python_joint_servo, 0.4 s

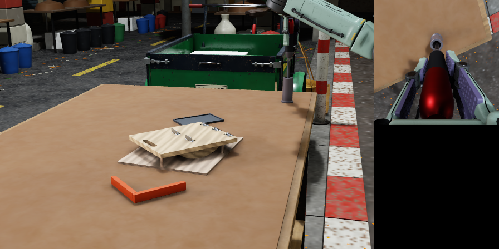R joints 13 113 85 78 68 99 -66, 552 -461 238, 0 0 -100, -46 -89 0, 29. Torso joints 610. Base. Camera 386 1511 483, 27 -92 -28, -96 -27 -2
arm.servo_j([0.221, 1.979, 1.487, 1.359, 1.184, 1.731, -1.148])
arm.gripper.move(0.029)
torso.move(0.610)
base.move(0.000, 0.000, 0.000)

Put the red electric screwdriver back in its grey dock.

arm.servo_j([0.205, 1.931, 1.523, 1.423, 1.220, 1.667, -1.174])
arm.gripper.move(0.015)
